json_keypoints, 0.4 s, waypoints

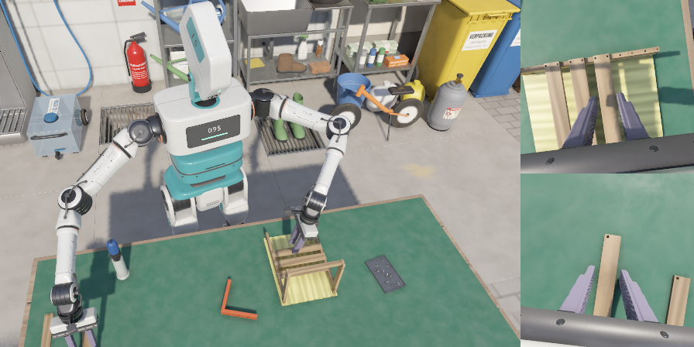R 521 -613 21, 32 -4 -95, -13 -99 0, 44. L 471 189 86, -5 -21 -98, -97 23 0, 35. Base. Camera 1206 -378 1395, -62 34 -71, 44 90 4
{"right": {"points": [482.6, -607.3, 134.1, 525.2, -581.0, 20.5, 516.7, -644.1, 20.6]}, "left": {"points": [476.6, 213.7, 203.3, 444.4, 195.4, 86.0, 497.4, 182.6, 86.1]}, "base": [0.0, 0.0, 0.000]}

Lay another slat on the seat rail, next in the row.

{"right": {"points": [482.4, -607.2, 134.1, 523.3, -592.8, 20.5, 518.1, -632.0, 20.4]}, "left": {"points": [479.7, 205.2, 244.3, 434.5, 175.3, 130.6, 508.1, 154.4, 132.6]}, "base": [-0.6, -0.1, 0.000]}
